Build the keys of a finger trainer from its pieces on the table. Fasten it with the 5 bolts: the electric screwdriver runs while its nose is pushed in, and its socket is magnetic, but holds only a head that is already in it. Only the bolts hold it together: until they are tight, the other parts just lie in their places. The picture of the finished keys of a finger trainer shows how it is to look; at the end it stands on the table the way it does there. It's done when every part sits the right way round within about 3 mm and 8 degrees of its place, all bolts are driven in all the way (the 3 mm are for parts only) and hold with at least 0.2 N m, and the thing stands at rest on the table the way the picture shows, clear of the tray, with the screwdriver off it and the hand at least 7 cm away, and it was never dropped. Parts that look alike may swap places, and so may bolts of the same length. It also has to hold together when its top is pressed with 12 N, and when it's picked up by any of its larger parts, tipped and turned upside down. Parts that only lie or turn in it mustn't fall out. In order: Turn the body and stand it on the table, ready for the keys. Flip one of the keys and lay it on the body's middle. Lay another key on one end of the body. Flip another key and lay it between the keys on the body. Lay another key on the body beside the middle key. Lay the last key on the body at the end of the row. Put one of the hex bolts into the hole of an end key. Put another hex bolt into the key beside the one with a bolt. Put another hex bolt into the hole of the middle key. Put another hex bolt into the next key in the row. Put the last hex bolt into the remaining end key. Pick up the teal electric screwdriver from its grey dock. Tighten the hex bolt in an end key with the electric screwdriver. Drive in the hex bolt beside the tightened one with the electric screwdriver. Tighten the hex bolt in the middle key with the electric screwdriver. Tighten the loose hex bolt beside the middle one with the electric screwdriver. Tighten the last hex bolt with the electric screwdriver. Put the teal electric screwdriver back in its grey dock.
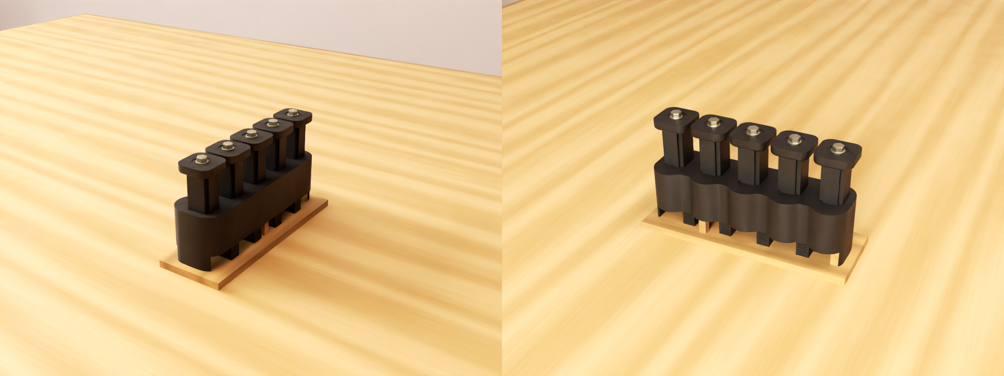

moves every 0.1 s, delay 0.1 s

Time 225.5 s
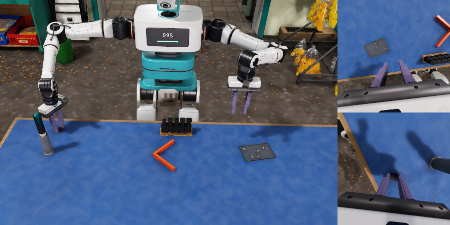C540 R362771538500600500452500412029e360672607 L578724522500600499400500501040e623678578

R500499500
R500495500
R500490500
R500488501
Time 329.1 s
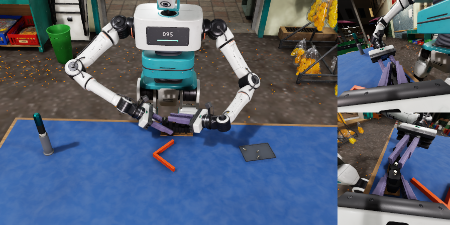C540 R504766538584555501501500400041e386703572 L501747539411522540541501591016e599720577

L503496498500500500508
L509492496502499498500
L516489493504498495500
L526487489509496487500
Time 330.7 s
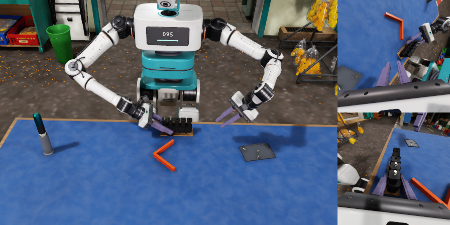C540 R504766538584555501501500400041e386703572 L560738518448583521427444539024e619685575

L536526487506467476500
L534534488504464477500
L532539489502463478500
L530539490500465480500
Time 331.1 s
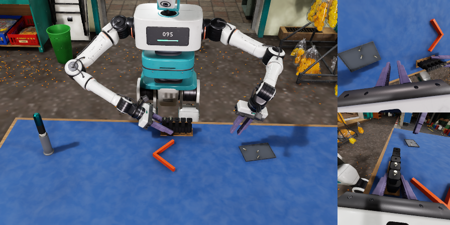C540 R504766538584555501501500400041e386703572 L578748513472595511404473490024e621683576

L527537490497467483500
L522530492496473486500
L517521494497480490500
L510511496498488494500
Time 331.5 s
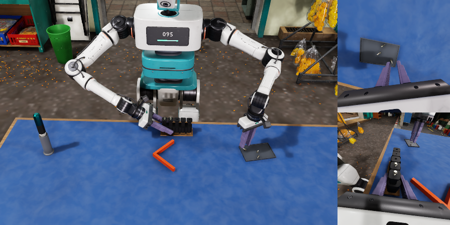C540 R504766538584555501501500400041e386703572 L590764509495600501417497445024e621686577

L504505499
hold
hold
hold
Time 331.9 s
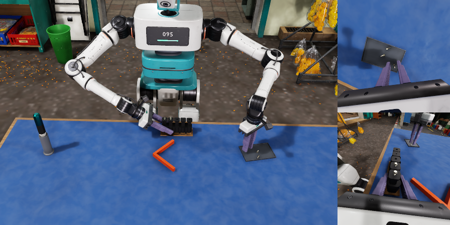C540 R504766538584555501501500400041e386703572 L592767508500600499423500436024e620687577

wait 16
L500500500500500500489
L500502499
L500503499
L499504500500501500500e500497499
L500504500
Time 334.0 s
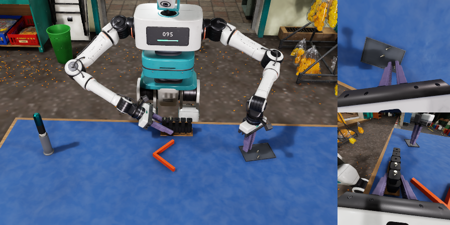C540 R504766538584555501501500400041e386703572 L592768508500600499423500436013e620687577

L500503500500501500500
L500504500
L500504500
L500504500
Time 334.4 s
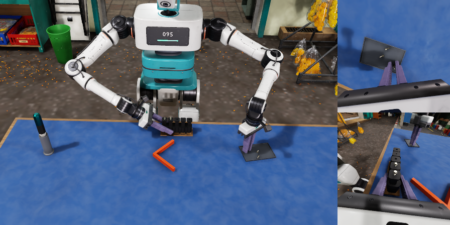C540 R504766538584555501501500400041e386703572 L592770508500600499422500437013e620687576

L500504500
L500504500
L500504500
L500500500
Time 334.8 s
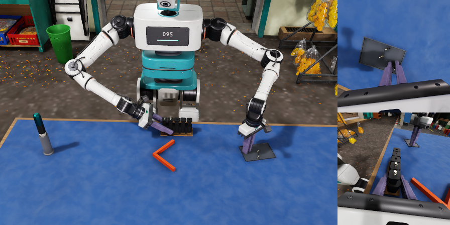C540 R504766538584555501501500400041e386703572 L592771508500600499422500437013e620687576

hold
hold
hold
hold
hold
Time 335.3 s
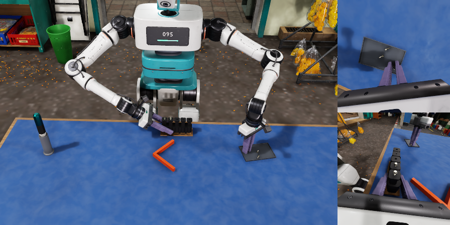C540 R504766538584555501501500400041e386703572 L592771508500600499422500437013e620687576

hold
hold
hold
L501500500499500500497
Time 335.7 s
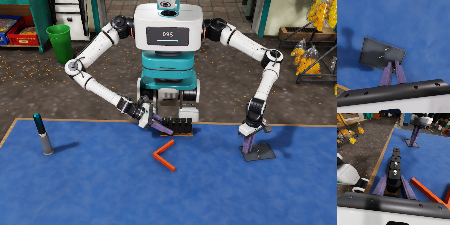C540 R504766538584555501501500400041e386703572 L592771508500600499422500437013e620687576

L501500500499501500506
hold
hold
L500500500500499500491
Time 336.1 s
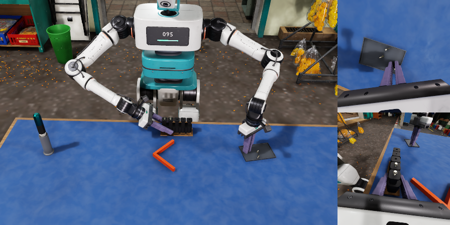C540 R504766538584555501501500400041e386703572 L593770508500600499421499438009e620687577

hold
L500499500
L500496500
L500492499
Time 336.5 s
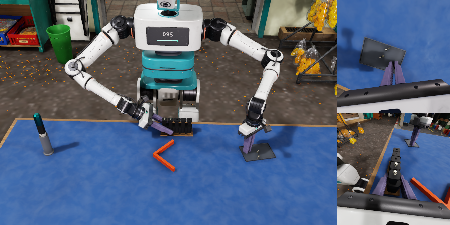C540 R504766538584555501501500400041e386703572 L593770508500600499422499437008e620687577

L500489500
L500488501
L500492500
hold
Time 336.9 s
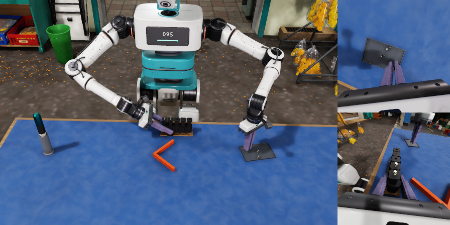C540 R504766538584555501501500400041e386703572 L593766508500600498422499437008e621686577

hold
hold
hold
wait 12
L498497501501503501500
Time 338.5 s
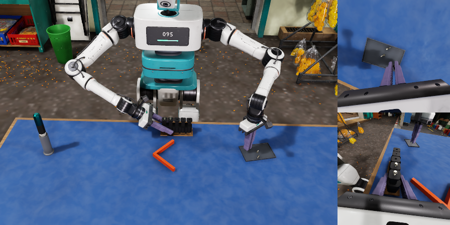C540 R504766538584555501501500400041e386703572 L593765508500600498422499437008e621686577

L494491502502508504500
L489482504503516508500
L483470507503527514500
L476460509503535519500
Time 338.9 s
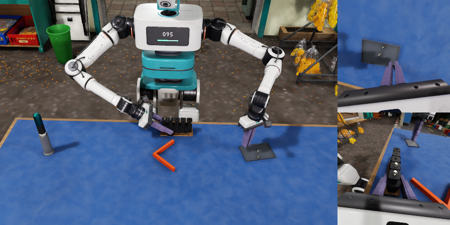C540 R504766538584555501501500400041e386703572 L589760510492600503412494453008e621685577

L473455511501539522500
L471455512499540524500
L469460514496538525500
L465470515493536526500
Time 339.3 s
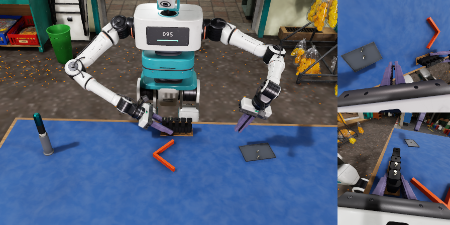C540 R504766538584555501501500400041e386703572 L576740514464592515408462509008e621682576

L460482517491534527500
L456492518489532528500
L453496519486530529500
L451497519484528530500
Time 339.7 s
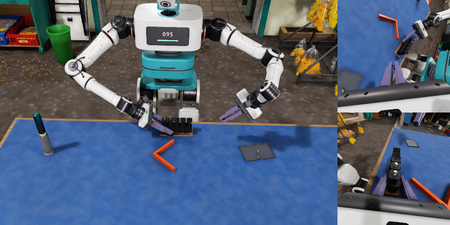C540 R504766538584555501501500400041e386703572 L558733521439575526447437557008e620685576

L451499519482526531500
L451501519480524532500
L452504520479521532500
L452507520478518533500e487530504
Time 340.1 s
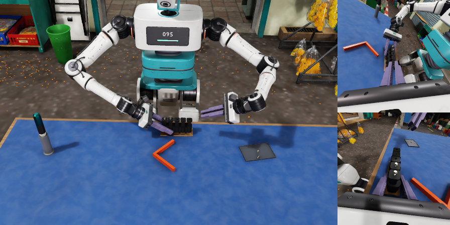C540 R504766538584555501501500400041e386703572 L535733529422551535504448585008e616696576

L452512520476516535500
L456515518477512532500
L465516515483507523500
L475515511490504513500
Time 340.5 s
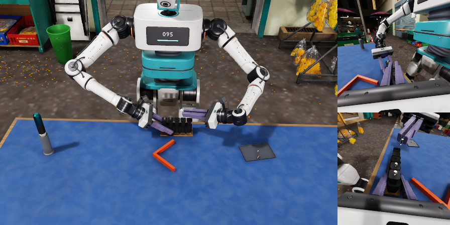C540 R504766538584555501501500400041e386703572 L515739538412524540539491592008e608711577

L486512507496502505500
L494508503499500501500
hold
L499501500
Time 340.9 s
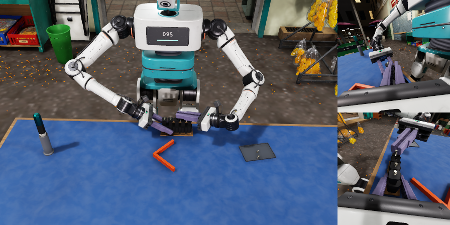C540 R504766538584555501501500400041e386703572 L509743540411519541542500591008e604717578

L500500500
hold
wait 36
L499501500
L497501499
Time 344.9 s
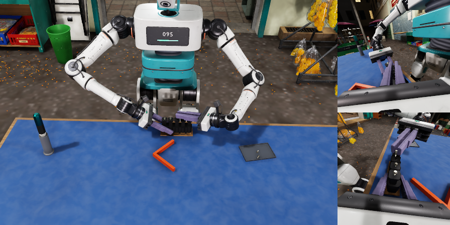C540 R504766538584555501501500400041e386703572 L509743540411520541542500591008e604717578

L497501499
L498502498
L499503499
L500504500
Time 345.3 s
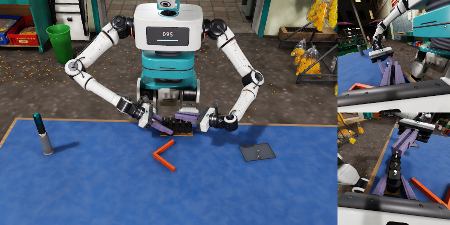C540 R504766538584555501501500400041e386703572 L508744539411520541542500591008e603717578

L500505500
L500505500
L500505501
L500504500
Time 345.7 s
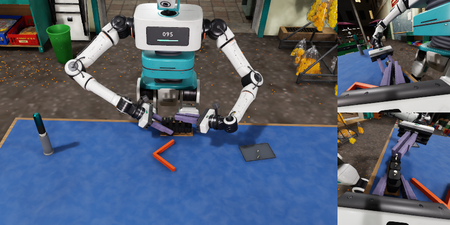C540 R504766538584555501501500400041e386703572 L508746539411520541542500591008e602718578

L500504500
L500504500
hold
L500500500
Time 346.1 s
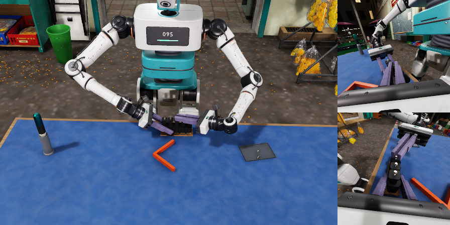C540 R504766538584555501501500400041e386703572 L508747539411519541542500591008e601719578

hold
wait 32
L500500500500500500514
L500500500500500500508
hold
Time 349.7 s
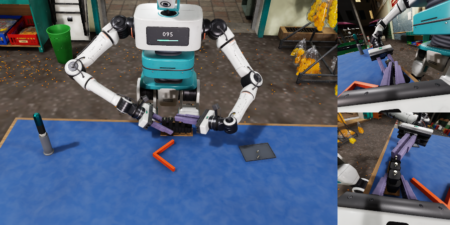C540 R504766538584555501501500400041e386703572 L508747539411520541542500591008e602718578

hold
hold
hold
L501499500
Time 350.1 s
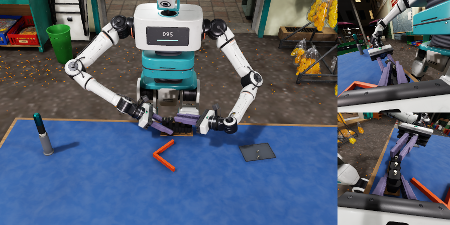C540 R504766538584555501501500400041e386703572 L508747539411520541542500591016e602718578

L503496498
L508492496500500498508
L515489493501499495500
L525487489503498491500
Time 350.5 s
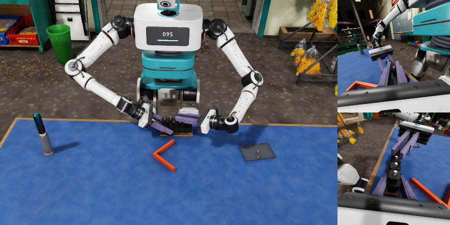C540 R504766538584555501501500400041e386703572 L510745539411521541542499591016e603717577

L536487486506497484500
L543487485507495479500
L546489484508493476500
L547492483508491476500
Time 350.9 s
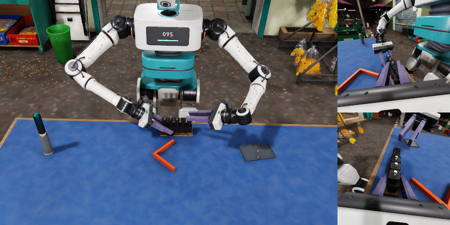C540 R504766538584555501501500400041e386703572 L525739533415537538534483592024e611707577

L549496482507490476500
L550499482506490476500
L550499481506489476500
L550499481505487477500
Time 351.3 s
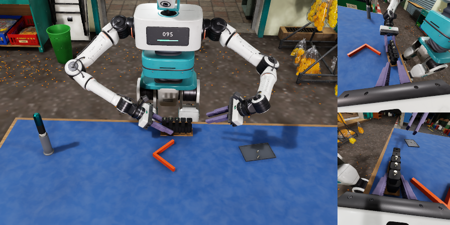C540 R504766538584555501501500400041e386703572 L547737526428562532510463593024e617695576

L550500482503486477500
L549501482502485478500
L547504482502484478500
L544511483501484479500
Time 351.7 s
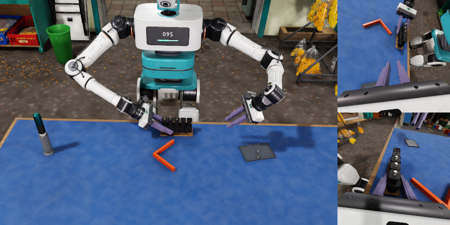C540 R504766538584555501501500400041e386703572 L570737518447582523476459588024e620687576

L539522486500483479500
L535532487498482479500
L533539488497482480500
L531541489496482481500
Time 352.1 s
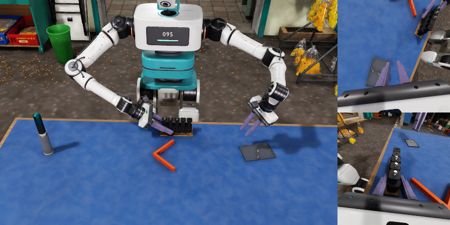C540 R504766538584555501501500400041e386703572 L588746512471595513442472576024e621685577

L529540488494482482500
L525534489494484485500
L518524492495488490500
L510514496497493494500
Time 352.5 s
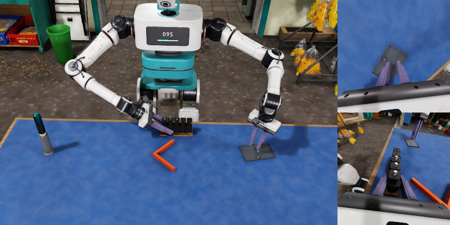C540 R504766538584555501501500400041e386703572 L601763507495600502419494558024e621688578

L504505499
hold
L500500500
L500500500
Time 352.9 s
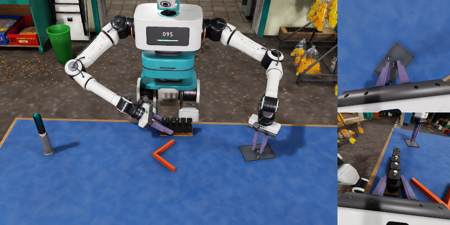C540 R504766538584555501501500400041e386703572 L604766506500600500415500553024e621689579

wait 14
L500500500500500500493
L501502500
L502504501500501500500
L501504501
L500504500
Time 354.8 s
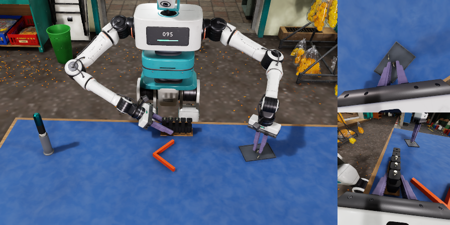C540 R504766538584555501501500400041e386703572 L604767506500600500416500554017e621689579

L500505500500501500500
L501505500
L501504500
L500503500
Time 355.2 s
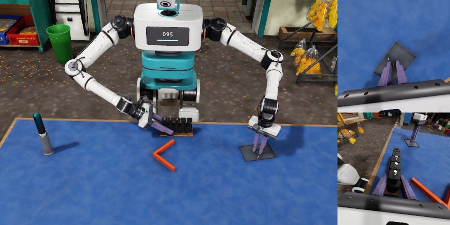C540 R504766538584555501501500400041e386703572 L605769506500600500416500555017e621690579

L500504499
L500504499
L500504500
L500500500
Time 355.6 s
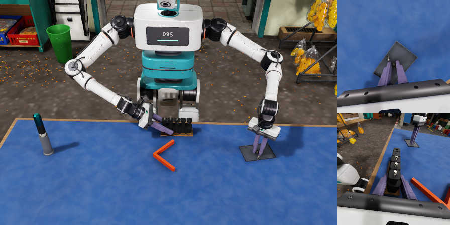C540 R504766538584555501501500400041e386703572 L605771506500600500416500555017e620690578

hold
hold
hold
hold
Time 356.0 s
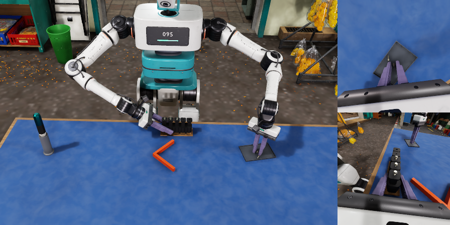C540 R504766538584555501501500400041e386703572 L605771506500600500417500555017e620690578

hold
hold
L500500501
hold
L500500500500500499493
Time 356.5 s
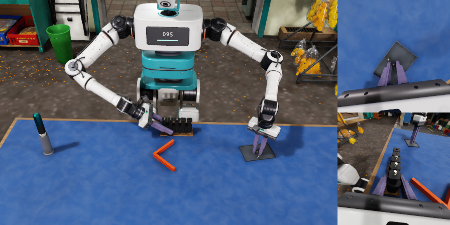C540 R504766538584555501501500400041e386703572 L605771506500600500416500555017e620690579

hold
hold
hold
L500500500
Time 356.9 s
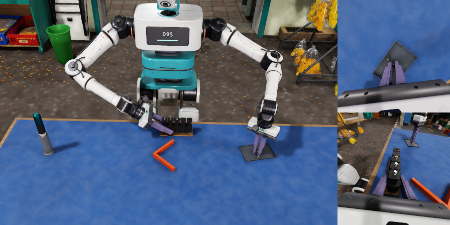C540 R504766538584555501501500400041e386703572 L604770506501600500417501555010e620690578

hold
L500500500500500500490
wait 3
L500499500
L500497500
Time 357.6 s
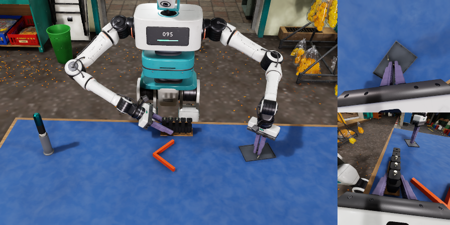C540 R504766538584555501501500400041e386703572 L604770506501600500417501555008e620690578

L501494500
L500492500
L499493500
L500497500
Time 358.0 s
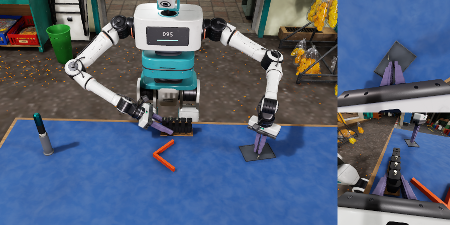C540 R504766538584555501501500400041e386703572 L605768506501600500417501555008e621689579

hold
hold
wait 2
L500501502
L501501504500499500500
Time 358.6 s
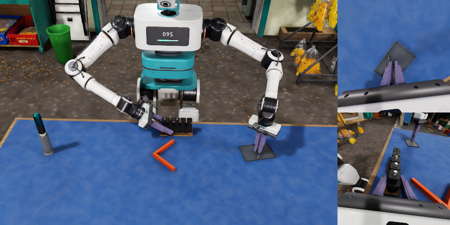C540 R504766538584555501501500400041e386703572 L605767506501600500416501555008e621689579

L503502504
L503504504500499501500
L502505503
L500505502500499500500
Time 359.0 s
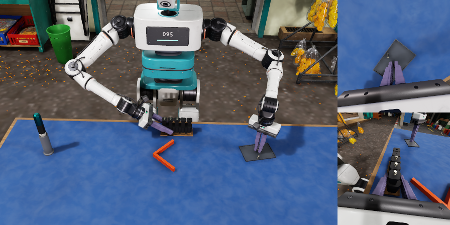C540 R504766538584555501501500400041e386703572 L605768508500600500416500554008e622689580

L500504501
L500503500
hold
hold
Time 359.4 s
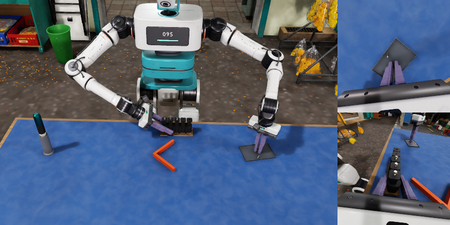C540 R504766538584555501501500400041e386703572 L606770509500600500415500553008e622689581

hold
L500500500
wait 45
L500500500500500500514
L500500500500500500508
hold
hold
hold
hold
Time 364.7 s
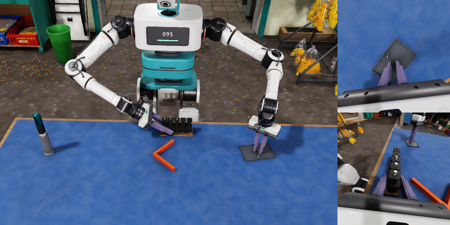C540 R504766538584555501501500400041e386703572 L606770509500600500415500553016e622690581

hold
L500498500
L500496500500500500508
L499493499
L497491498
L497493497
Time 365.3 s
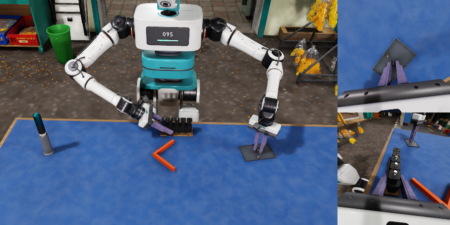C540 R504766538584555501501500400041e386703572 L605769508500600500415500553016e622689581

L497497496
hold
hold
L500500500
